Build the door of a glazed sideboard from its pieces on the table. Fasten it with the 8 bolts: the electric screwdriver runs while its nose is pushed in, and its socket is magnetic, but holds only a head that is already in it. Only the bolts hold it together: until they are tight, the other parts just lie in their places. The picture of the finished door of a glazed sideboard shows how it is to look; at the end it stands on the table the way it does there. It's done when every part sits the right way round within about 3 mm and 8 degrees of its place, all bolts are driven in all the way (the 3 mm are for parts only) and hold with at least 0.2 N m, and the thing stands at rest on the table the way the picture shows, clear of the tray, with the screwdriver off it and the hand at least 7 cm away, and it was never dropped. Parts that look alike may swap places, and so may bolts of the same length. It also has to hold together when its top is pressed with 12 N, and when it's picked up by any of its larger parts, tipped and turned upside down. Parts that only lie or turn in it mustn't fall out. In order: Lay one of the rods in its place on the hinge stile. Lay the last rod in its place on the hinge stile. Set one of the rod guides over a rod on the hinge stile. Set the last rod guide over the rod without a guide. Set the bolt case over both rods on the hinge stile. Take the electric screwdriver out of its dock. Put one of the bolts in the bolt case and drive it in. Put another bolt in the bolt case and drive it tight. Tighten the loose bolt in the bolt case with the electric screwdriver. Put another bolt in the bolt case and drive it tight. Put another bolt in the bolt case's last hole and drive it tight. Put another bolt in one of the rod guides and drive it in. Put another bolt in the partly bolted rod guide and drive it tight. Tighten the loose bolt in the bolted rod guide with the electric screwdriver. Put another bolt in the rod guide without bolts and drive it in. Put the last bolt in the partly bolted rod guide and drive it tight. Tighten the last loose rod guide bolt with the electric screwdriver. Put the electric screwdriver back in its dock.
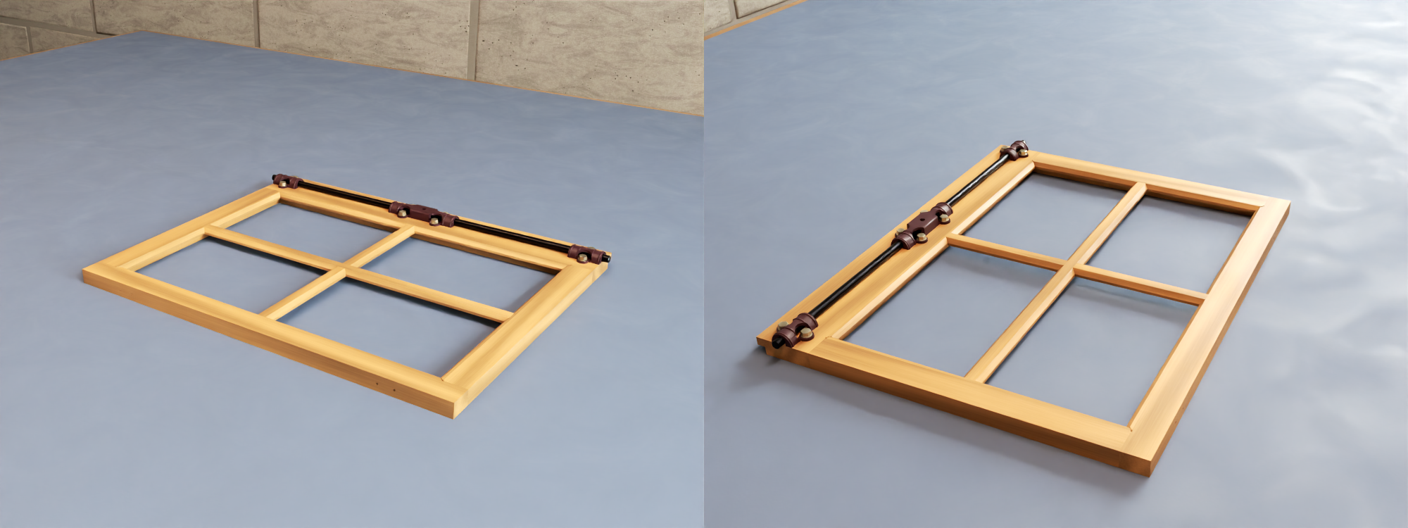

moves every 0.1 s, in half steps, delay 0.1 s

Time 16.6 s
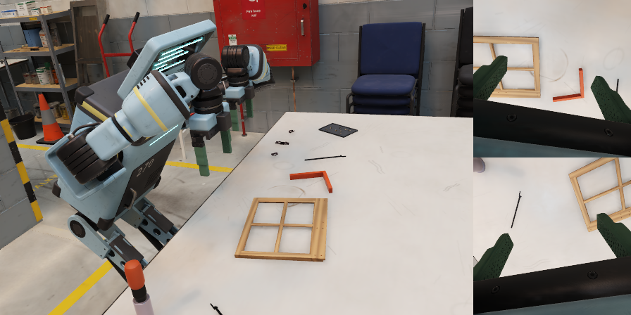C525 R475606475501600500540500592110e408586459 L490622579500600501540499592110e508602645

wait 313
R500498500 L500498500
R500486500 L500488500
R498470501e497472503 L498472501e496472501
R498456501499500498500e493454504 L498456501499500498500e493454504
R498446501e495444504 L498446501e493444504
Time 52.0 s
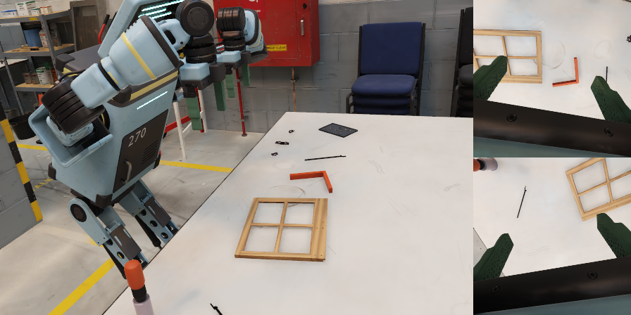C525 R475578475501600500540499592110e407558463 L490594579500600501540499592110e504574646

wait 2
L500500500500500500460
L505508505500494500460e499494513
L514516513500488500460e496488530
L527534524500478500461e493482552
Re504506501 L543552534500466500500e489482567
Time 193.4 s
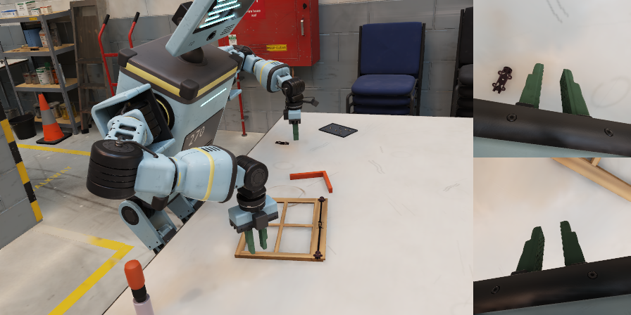C525 R491665470501600500587499549023e426585433 L538675665500600499481499402024e480595715

R483496490501492502500 L449518578500528500500
R493500496501496502500 L447526564501526502500
L452528551502522499500e438490494
Re499502498 L460528536500516500500
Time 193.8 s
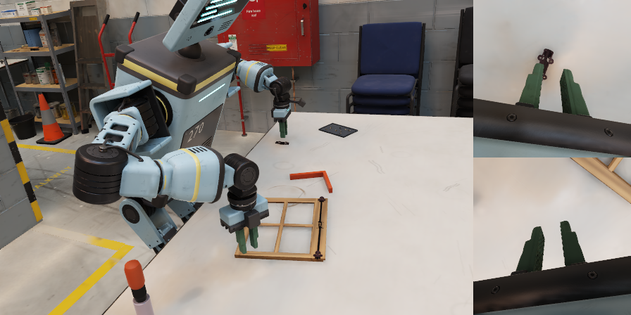C525 R488663469501600500584499554023e423586433 L526679681500600500461500408024e462593715

L468520527500512500500
L480512518500508500500
L486510508500506500500
R500502500
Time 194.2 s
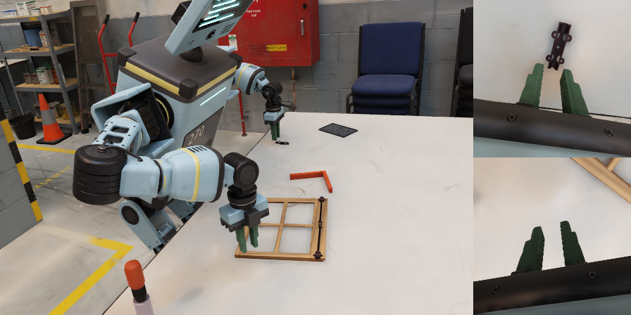C525 R488663469501600500584500554023e423585433 L520683686500600499454499411024e457592714

L498502501
hold
hold
hold
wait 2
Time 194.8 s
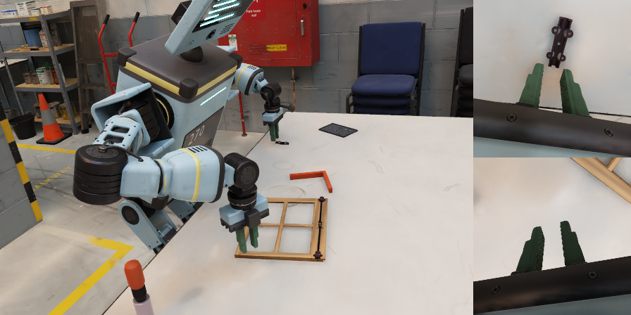C525 R488664469500600500584500554023e424585433 L519684686500600500453500412024e457592714

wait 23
L500504500
L502510499
L502512499
L499510498
L499510498
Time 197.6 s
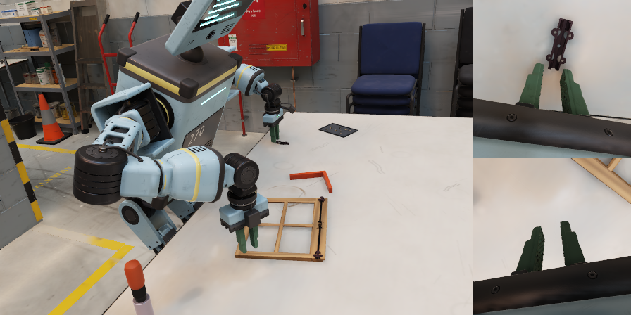C525 R488664469500600500584500554023e424585433 L519686686500600500453500412024e458593714

L500510500
L500510500
L500508500
L501506502
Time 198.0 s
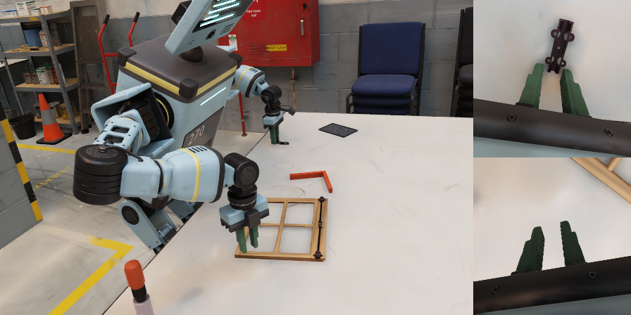C525 R488664469500600500584500554023e424585433 L519688686500600500453500412024e459593714

L501504502
L502504499
L500500500
hold
hold
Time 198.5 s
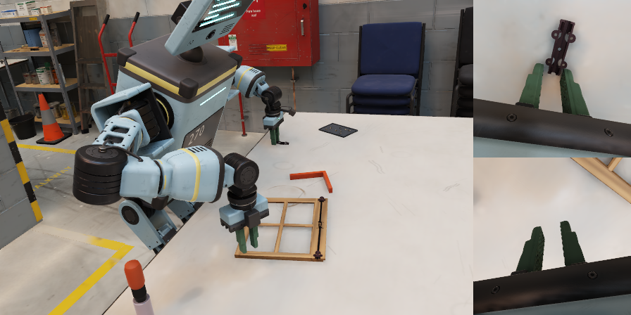C525 R488664469500600500584500554023e424585433 L519689686500600500453500412024e460593714

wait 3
L502500499500500500495
hold
L500500500500500500495
hold
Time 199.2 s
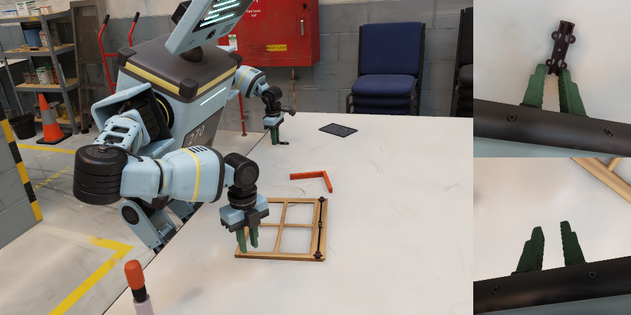C525 R488664469500600500584500554023e424585433 L520689686500600500453500412015e460593714

L500500500500500500495
hold
hold
L500496500
L500492500
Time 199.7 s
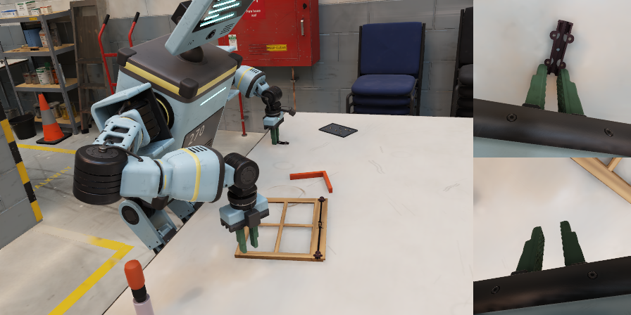C525 R488664469500600500584500554023e424585433 L520688686500600500453500412015e460593714

L499488498
L499482498
L500482500
L502488499
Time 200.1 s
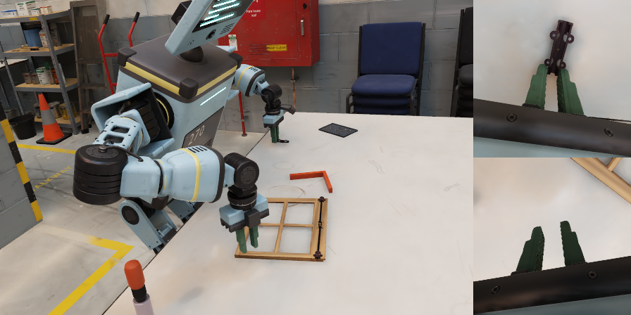C525 R488664469500600500584500554023e424585433 L520685686500600500453500412015e458592714

L502494499
hold
L500498500
hold
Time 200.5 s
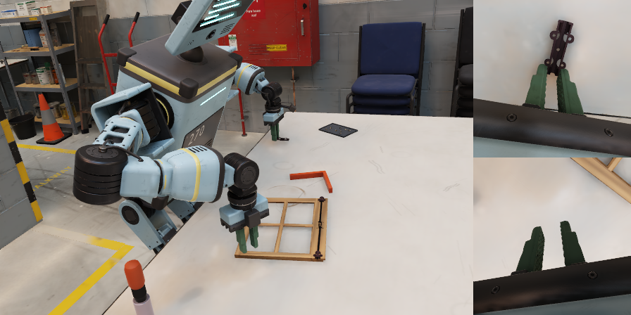C525 R488664469500600500584500554023e424585433 L520684686500600500453500412015e458591714

hold
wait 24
R501500502502500499504 L499500498
R508500506508498498500 L501496487499500504500
R518500514515496494500 L502492470496498509500
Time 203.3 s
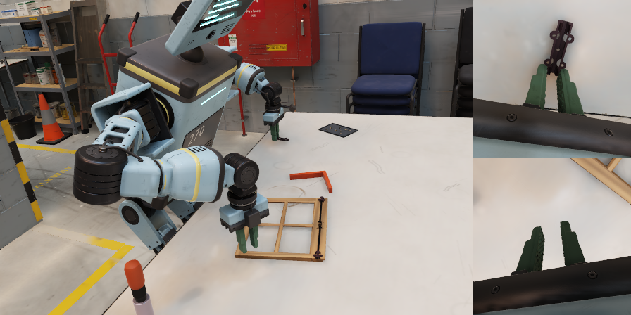C525 R488664469501600501584499554027e423585433 L520684686500600500453499412015e459591714

R535498528528492488497 L508484446490498517500e545510506
R549496541541488484500 L513474426486498525500
R557492549550490484500 L513466411485496529500
R560490554553492483500 L510466402483496530500e593512497
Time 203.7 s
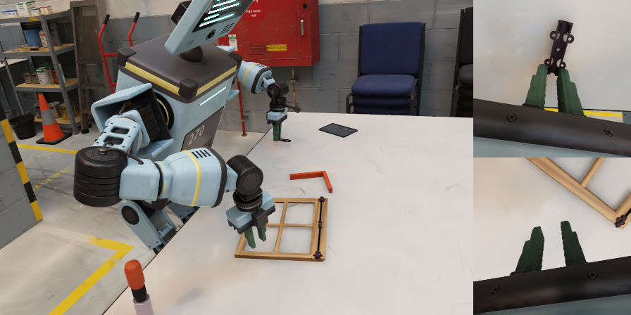C525 R497663476509596526579478557024e425588433 L522679672485599492456486411015e474593715

R561488556556494485500 L509472396483494530500
R561488556558498486500 L510478394482492532500
R563488555558500490500 L512482393482492532500
R565488555556502493500 L516482394481490530500
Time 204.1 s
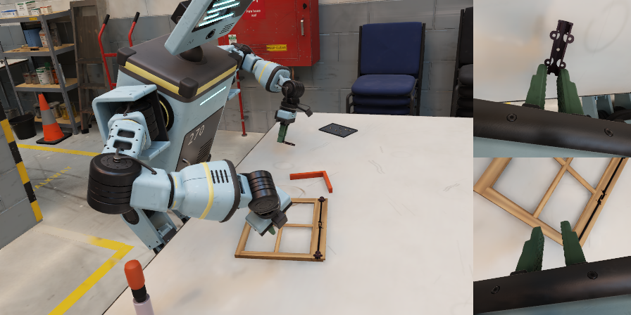C525 R510660488516575563574448543024e433594434 L524673649463590479466465413015e498594711

R564488553555506495500 L515484396481488530500
R561486548554510500500e548552516 L514484399481488530500
R560486546552512502500 L514484399483486530500
R560486546551514505500 L515482396483486530500
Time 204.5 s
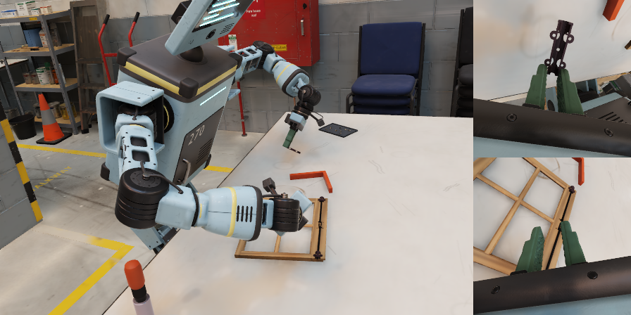C525 R524657499522544587574435514024e444606437 L527669626446576464483448416015e519594701

R560488546548516510500 L517478396483484530500e577500439
R560492544544518511500 L519474395483482530500
R555492543541520512500 L519476395485482529500
R550492540535518513500 L517480396485482529500
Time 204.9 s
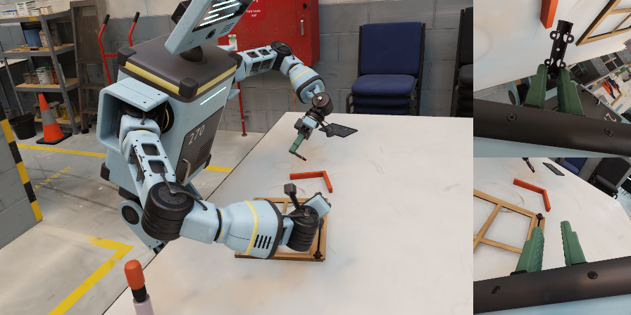C525 R538655509531513594578441482024e452619444 L531664603435557449507437422015e535595687

R545492544524514512500e527528524 L521478395485480527500
R538498548515510508500 L523474394487478527500
R529500546 L525472396487476527500e535522445
R519502540 L525470396487476527500
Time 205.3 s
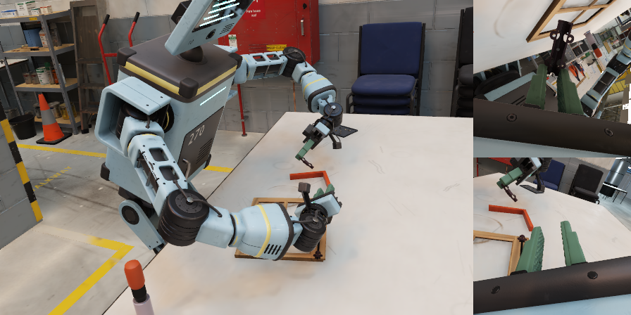C525 R547654519539500592580451466024e458625449 L535658579434536435531434432015e544601674

R512498530 L524472398488476526500
R507496517 L522474399488474526500
R502498508 L524476398490474525500
L528476399492474525500
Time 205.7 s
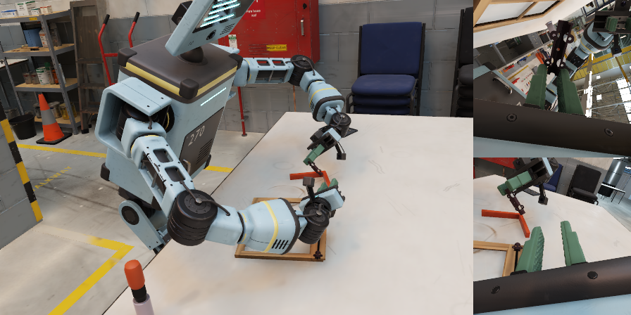C525 R550654524539500592580451466024e460626451 L539652556441517421556438445015e549608662

L529478409492474523500
L526484420493476519500
L519490435496480516500
L515492448497484511500
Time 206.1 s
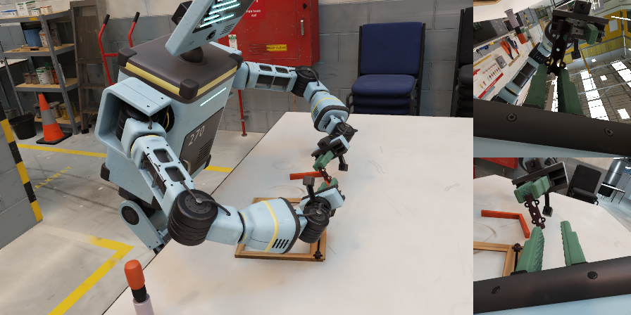C525 R550654525539500592580451466024e460626451 L545647536453503412574446459015e550615652

L511496466498488507500
L509498479499492504500
L504500491
hold
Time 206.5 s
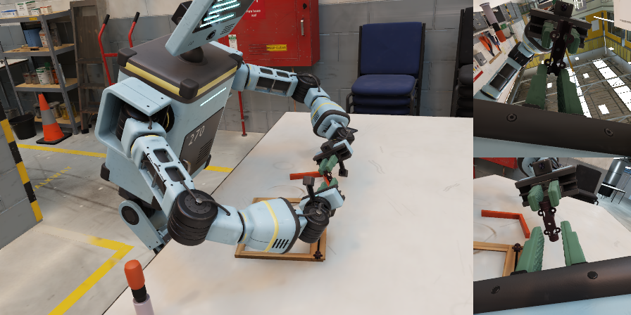C525 R550654525539500592580451466024e460625451 L547646529460500408580450465015e550618649

hold
hold
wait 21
R502500508
R504500515500502500500
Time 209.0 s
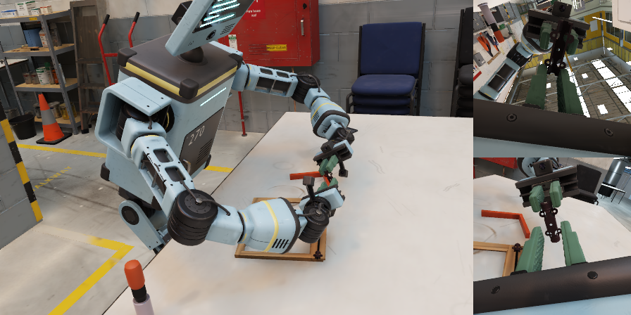C525 R550654525539500592580451466024e460626451 L547646529460500408579450465015e550618649

R505500517
R504500515
R505500511
R505502509
